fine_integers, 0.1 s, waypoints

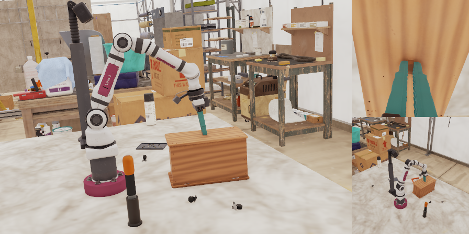R 404 -59 191, 14 -3 -99, 14 99 -1, 7. Camera -60 -1504 608, 23 95 -22, 96 -25 -8
40432,-5892,19111,2156,29961,-233,730

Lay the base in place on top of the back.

40376,-5821,18854,2041,29976,-249,0
